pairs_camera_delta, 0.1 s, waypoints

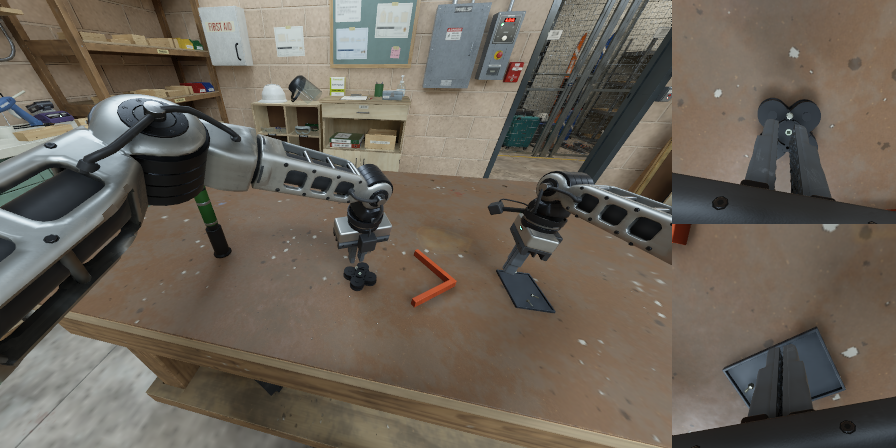R 422 106 543, -8 84 53, 41 -46 79, 2. L 49 78 539, -5 69 73, 97 -14 20, 12. Base. Camera 445, 0 -82 -57

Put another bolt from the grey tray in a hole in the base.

R: position x=-74 y=+3 z=-18 rotation rx=-8.6 ry=+9.1 rz=+17.3 grip=-2 | L: position x=+1 y=+6 z=-35 rotation rx=+6.1 ry=+12.7 rz=+13.8 | base forward=+0 left=+0 turn_left=+0.0
